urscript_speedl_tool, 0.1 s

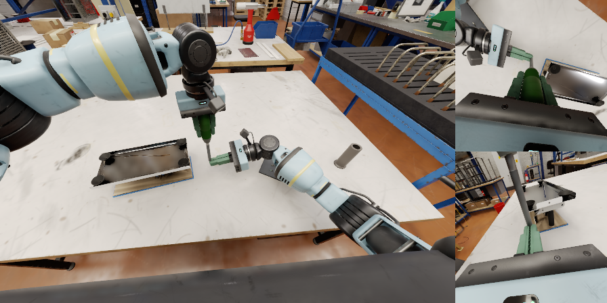R -53 446 334, -97 20 -16, -16 0 99, 1. L -65 299 336, 0 100 0, -95 0 -31, 31. Base. Camera 534, 0 76 65, 100 0 0

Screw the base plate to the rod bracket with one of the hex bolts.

speedl(in_tool([0.000, 0.000, 0.000, 0.00, 0.00, 0.00]), a=5) # right
rq_move(255) # right
speedl(in_tool([-0.002, -0.002, 0.004, -0.02, 0.00, -0.25]), a=5) # left
rq_move(253) # left
set_base([0.000, 0.000, 0.00])
